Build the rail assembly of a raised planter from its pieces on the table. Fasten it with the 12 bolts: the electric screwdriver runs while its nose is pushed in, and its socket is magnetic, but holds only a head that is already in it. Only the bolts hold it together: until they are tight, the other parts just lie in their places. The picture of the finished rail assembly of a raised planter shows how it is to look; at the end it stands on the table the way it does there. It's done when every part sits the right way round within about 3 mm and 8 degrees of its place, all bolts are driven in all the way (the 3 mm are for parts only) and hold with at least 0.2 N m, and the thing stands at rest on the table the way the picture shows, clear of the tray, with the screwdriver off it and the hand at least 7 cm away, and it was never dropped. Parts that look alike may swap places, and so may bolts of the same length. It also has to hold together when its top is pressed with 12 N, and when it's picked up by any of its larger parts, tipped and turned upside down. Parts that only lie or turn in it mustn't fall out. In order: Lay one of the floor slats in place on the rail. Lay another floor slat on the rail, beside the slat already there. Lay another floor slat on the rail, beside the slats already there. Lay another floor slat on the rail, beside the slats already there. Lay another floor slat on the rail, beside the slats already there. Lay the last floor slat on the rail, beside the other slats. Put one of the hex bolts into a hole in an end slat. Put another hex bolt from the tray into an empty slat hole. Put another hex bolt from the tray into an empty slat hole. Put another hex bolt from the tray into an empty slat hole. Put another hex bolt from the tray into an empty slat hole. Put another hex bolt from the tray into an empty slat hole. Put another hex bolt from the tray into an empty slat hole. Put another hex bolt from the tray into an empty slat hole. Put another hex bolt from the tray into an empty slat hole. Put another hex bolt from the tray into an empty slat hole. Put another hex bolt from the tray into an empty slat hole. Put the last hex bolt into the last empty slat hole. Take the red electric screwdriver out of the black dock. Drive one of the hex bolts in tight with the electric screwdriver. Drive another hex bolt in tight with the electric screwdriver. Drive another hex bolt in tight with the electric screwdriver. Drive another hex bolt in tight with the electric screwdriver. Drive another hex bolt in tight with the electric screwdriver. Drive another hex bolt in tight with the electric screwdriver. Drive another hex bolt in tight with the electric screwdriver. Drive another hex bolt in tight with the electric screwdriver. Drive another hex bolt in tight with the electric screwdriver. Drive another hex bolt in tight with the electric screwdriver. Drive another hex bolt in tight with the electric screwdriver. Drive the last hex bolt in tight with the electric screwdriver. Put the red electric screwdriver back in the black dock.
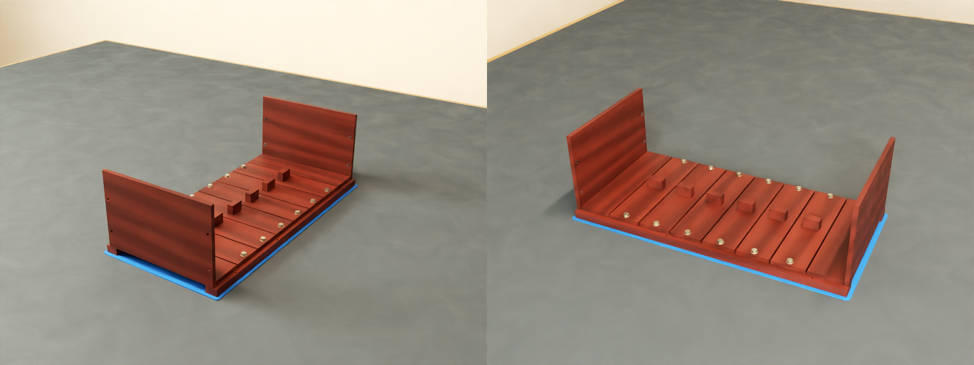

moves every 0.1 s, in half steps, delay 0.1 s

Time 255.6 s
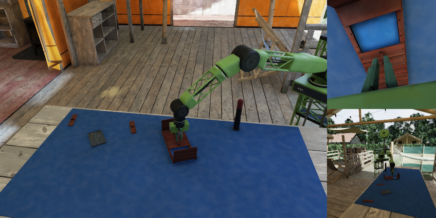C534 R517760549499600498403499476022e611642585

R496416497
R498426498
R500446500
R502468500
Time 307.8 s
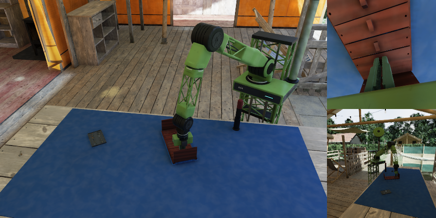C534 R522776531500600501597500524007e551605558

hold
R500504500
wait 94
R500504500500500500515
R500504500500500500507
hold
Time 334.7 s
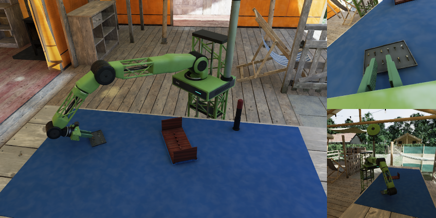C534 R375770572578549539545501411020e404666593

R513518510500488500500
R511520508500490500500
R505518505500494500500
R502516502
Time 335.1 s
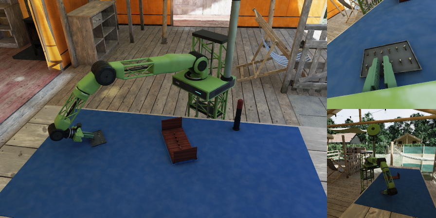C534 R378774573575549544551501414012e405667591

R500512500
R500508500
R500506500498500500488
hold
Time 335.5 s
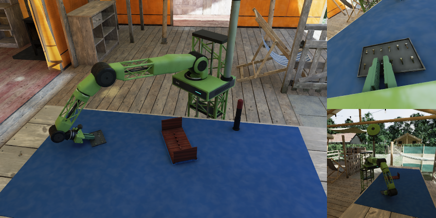C534 R378776573575549545551501414012e405668590

hold
hold
hold
hold
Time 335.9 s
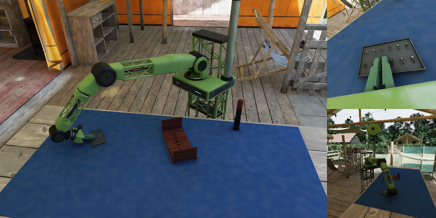C534 R378776573575549545551500414006e405668591

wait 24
R502502498500500502500
R504494499499496504500
R506482501499490506500
R516468502501480510500
R530462502500470514500
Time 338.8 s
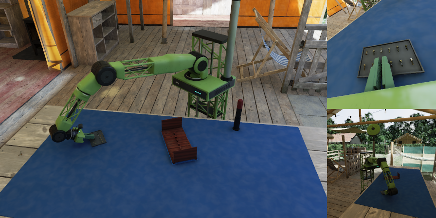C534 R380773574569553550558503418006e408660588

R546462500500460516500
R556464502498452514500
R560468502498448512500
R562472502497446510500
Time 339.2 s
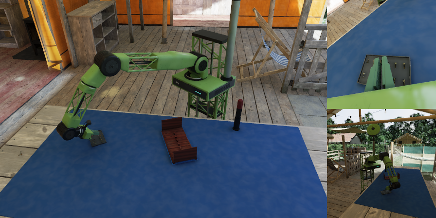C534 R390766574547559566578508438006e422639577

R562480502495444505500
R563482500494444503500
R563486498494446499500
R563486498492446497500
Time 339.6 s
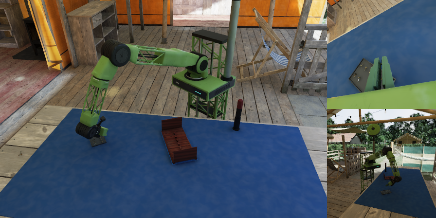C534 R405761575511563577597509478006e439622568

R565488499491446493500
R567486499491446491500
R567490499489446488500
R565492499490448486500
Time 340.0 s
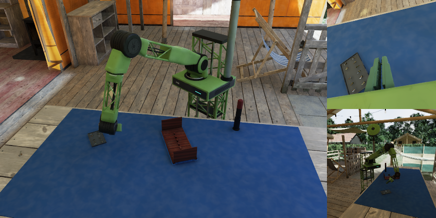C534 R420759575484568571598503519006e455608562

R567492499488450482500
R569494495489450480500
R571496496487452478500
R573498498487452476500
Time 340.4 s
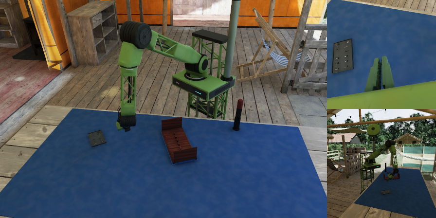C534 R433758574471576558586495551006e468596561

R575500498487454474500
R577502496486456472500
R577506498484456470500
R577508500484456468500
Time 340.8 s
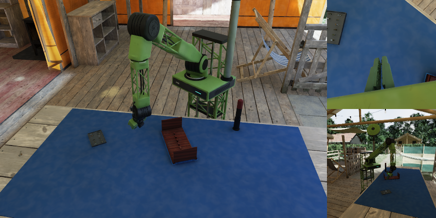C534 R449758574469587539561487578006e476588562

R579508499484458466500
R581508499484460466500
R583508499485460464500
R581510497487462462500
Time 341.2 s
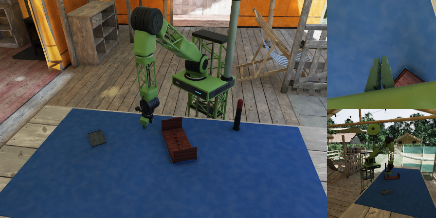C534 R469760574485597519525485596006e479583565

R563510496490472470500
R540510499493482479500
R528510500494486483500
R526508500494488483500
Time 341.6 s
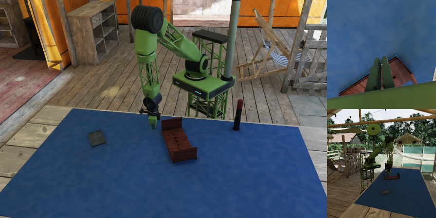C534 R479761574499599512507488599006e478584565

R528506500496488485500
R536512501494482481500
R553522499492476471500
R557528500492476467500
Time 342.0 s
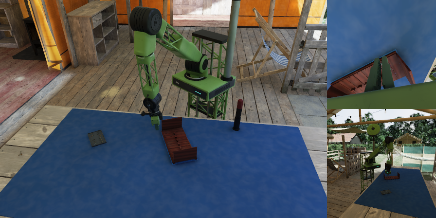C534 R486763574512599509493492599006e475587563

R546532500494480471500
R530530500495484477500
R516524498496490483500
R506514499
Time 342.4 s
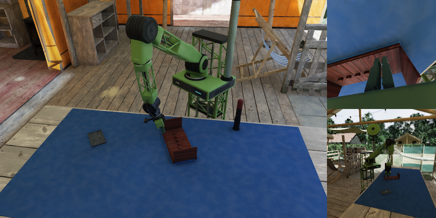C534 R495770574530595508478499597006e469596560

R502506500501498496500
R500502500
R500500500500500500500
R500500500
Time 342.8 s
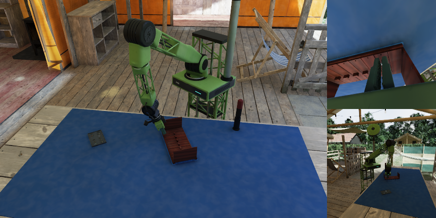C534 R495771574532594508476500597006e468597559

hold
hold
hold
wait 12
R498506498
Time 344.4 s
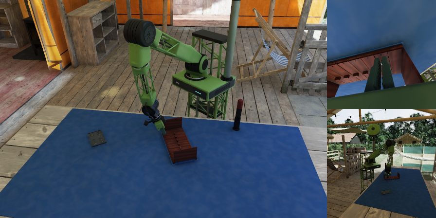C534 R495771574532594508476500597006e469597559

R494516497
R492518497
R496514499
R500510500
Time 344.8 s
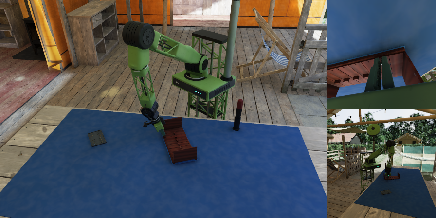C534 R494774573532594508476500597006e467600558

R500508500
hold
hold
R500500500
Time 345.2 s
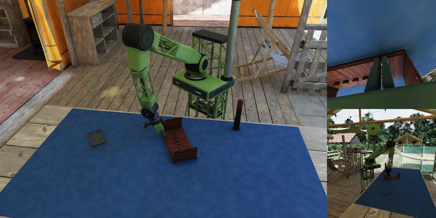C534 R494775573532594508476500597006e466602558

hold
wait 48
R500500500500500500515
R500500500500500500505
hold
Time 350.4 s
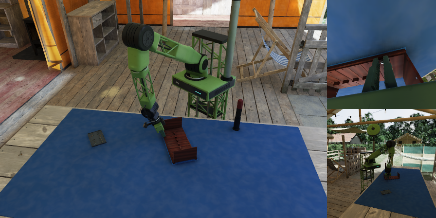C534 R494775573532594508476500597010e466602558

hold
R498496500500502502500
R496488499501504506500
R490478501504508515500
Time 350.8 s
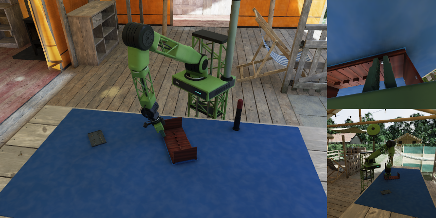C534 R493774573529595508479498598011e467600558

R472470500505516523500
R452466498508524529513
R436468499511530536500
R426472498513534540500
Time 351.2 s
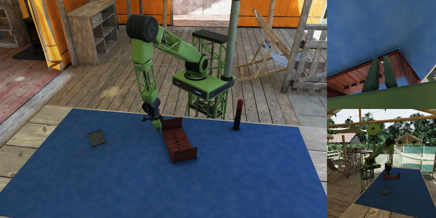C534 R483767573508599511499489599024e474590562

R421476501515538540500
R421478503515540538500
R425480502515540538500
R423482500515540538500
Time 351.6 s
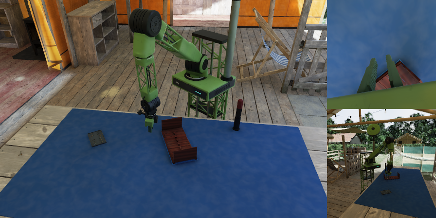C534 R468762574488597521528484594024e477586563

R424486498517542537500
R423490500516544532500
R425492504516544530500
R425492506516546530500
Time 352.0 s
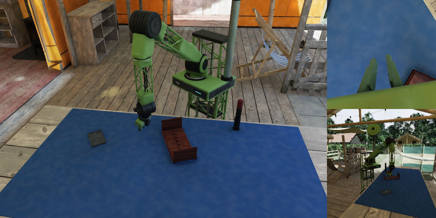C534 R452760574475589538561484578024e475589562

R428496506514546530500
R428498506514548528500
R427498506513548524500
R427500504513550522500
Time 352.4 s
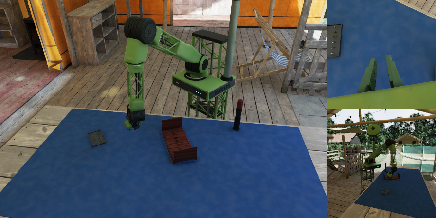C534 R437759575475579556587492549024e467597561

R431500505513550520500
R435500501512550518500
R439500502510552515500
R439500500511552512500
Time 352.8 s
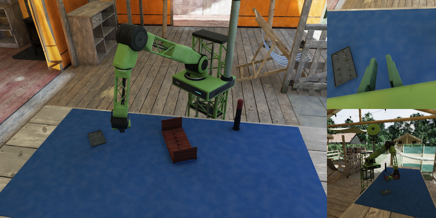C534 R422759575490571570599502512024e454606564

R439504502511552510500
R439504504509554507500
R439506504507554505500
R439510502508554501500
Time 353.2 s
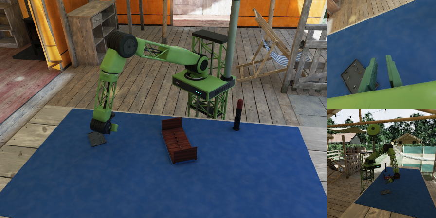C534 R409760575516566573596508472024e439617570

R439512502508554499500
R439516502506554497500
R439516502505552493500
R439518502506550489500
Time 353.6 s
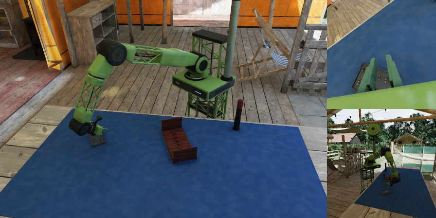C534 R395762575546562563577508436024e423633580

R445524501504548486500
R455530502502544486500
R467532502502534486500
R480532501502524486500
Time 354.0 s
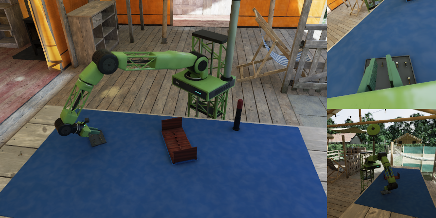C534 R385768575570554546553503416024e409651590

R494526501502516488500
R501516504501510492500
R502508502
hold
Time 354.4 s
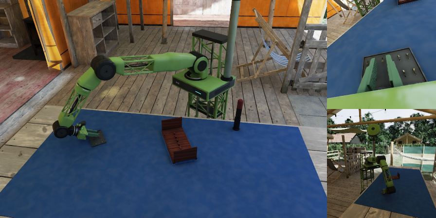C534 R384772576577549541546500411024e406658593

hold
hold
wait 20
R502502502500500500488
R511504506
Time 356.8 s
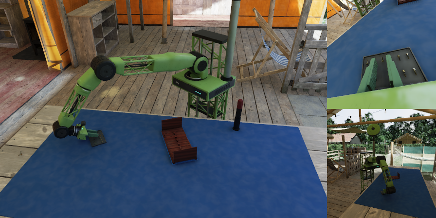C534 R384772576577550541547501411021e406658592

R519508511
R517510508
R509512505
R504512503
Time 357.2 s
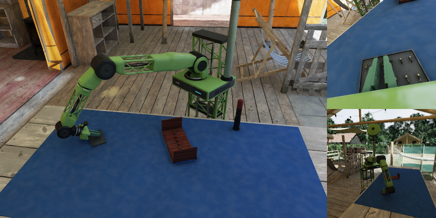C534 R387774578577550541547501411012e406657592

R502510502
R500510500
R500506500502500500488
hold
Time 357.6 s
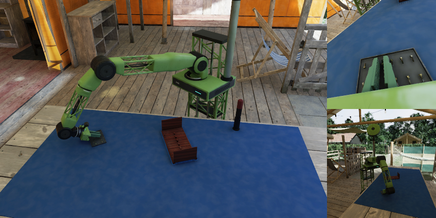C534 R387776578577549541547501411010e406659592

R500502500
hold
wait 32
R500498500498498500500
R502490500497496504500
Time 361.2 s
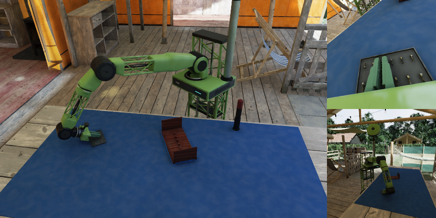C534 R387776578577549541547501412006e406659592

R508478499495492507500
R521466497492484511500
R535462497490476515500
R551460493487468518500
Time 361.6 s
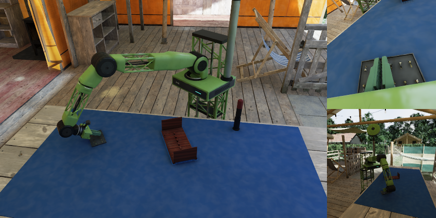C534 R391771577570556545554500416006e412644589

R564462492485460518500
R570470493484456516500
R569478495482456514500
R572482494480456511500
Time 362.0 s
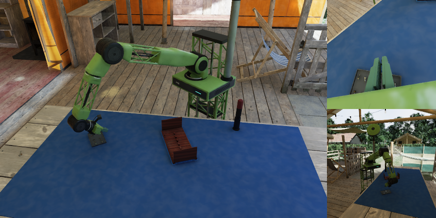C534 R405764576547569556577500436006e428621580

R572484494481454509500
R572488494481454506500
R572490494479456503500
R574490492479456503500
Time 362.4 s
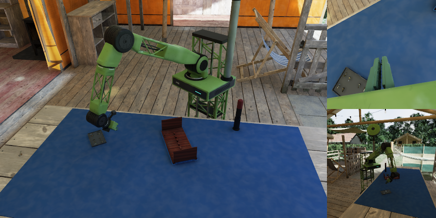C534 R421761575523579556594497466006e444605574

R576488492478454501500
R576492490478454499500
R576496488478456497500
R579498484476456495500
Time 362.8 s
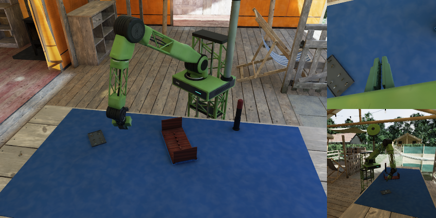C534 R438759574504588547600495500006e459592571

R579498482475456493500
R577496482475458491500
R575498484475458489500
R579504486474458486500
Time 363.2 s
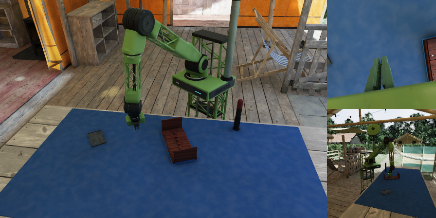C534 R455758570496595530594493534006e471584569

R584508487472460486500
R587510486472462484500
R587514486472462482500
R586518487470464480500
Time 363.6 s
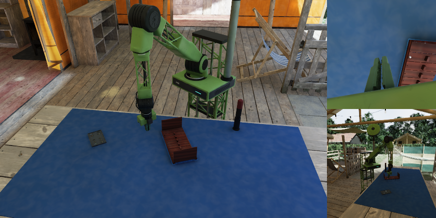C534 R475760566502600507576494565006e476582567

R586522491471466478500
R580526491473470476500
R572528490475476476500
R556530491481482479500
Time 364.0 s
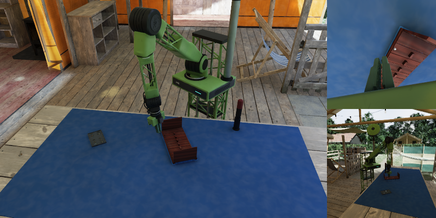C534 R491764564516598491559498580006e475589562

R537532497486488484500
R516530498491494489500
R504522499495498493500
R500510500497498495500
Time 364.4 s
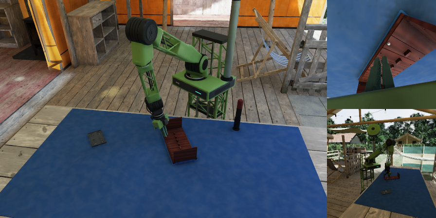C534 R498771564527595483553500585006e469597559

hold
hold
hold
hold
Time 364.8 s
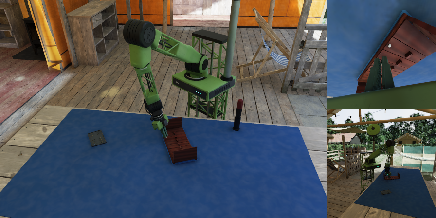C534 R498771564528594483552500585006e468598559

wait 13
R500506500
R496518501
R494522503
R497516504
